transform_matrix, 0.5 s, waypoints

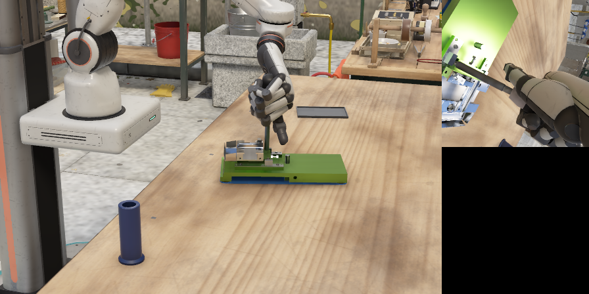R 541 -233 908, -53 -67 -52, 85 -41 -34, 0, tips 93 135 112, 31 55 99, 8 52 85, -16 52 82, -41 62 92. Base. Camera 963 -1733 1415, -28 90 -34, 95 30 0
matrix: -0.013 0.848 -0.530 0.541 0.625 -0.407 -0.666 -0.233 -0.781 -0.340 -0.525 0.908; gripper: 0.000; thumb: 0.093 0.135 0.112; index: 0.031 0.055 0.099; middle: 0.008 0.052 0.085; ring: -0.016 0.052 0.082; little: -0.041 0.062 0.092
base: 0.000 0.000 0.000

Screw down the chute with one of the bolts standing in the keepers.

matrix: -0.010 0.849 -0.529 0.543 0.628 -0.406 -0.664 -0.231 -0.778 -0.338 -0.529 0.908; thumb: 0.091 0.136 0.113; index: 0.031 0.056 0.096; middle: 0.008 0.054 0.082; ring: -0.017 0.053 0.080; little: -0.041 0.062 0.091
